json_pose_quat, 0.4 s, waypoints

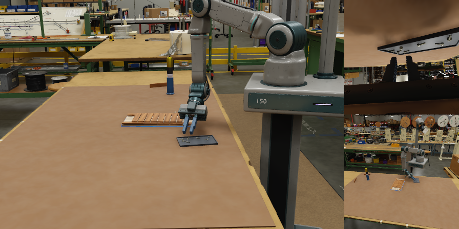R 90 -353 37, 84 -1 -55, 1 100 0, 18. Base. Camera 1535 27 547, -92 -28 -28, -29 96 -2
{"arm": {"position": [0.090, -0.353, 0.037], "rotation": [0.475, 0.006, 0.880, -0.003], "gripper": 0.018}, "base": [0.000, 0.000, 0.000]}

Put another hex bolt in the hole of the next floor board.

{"arm": {"position": [0.089, -0.352, 0.035]}}
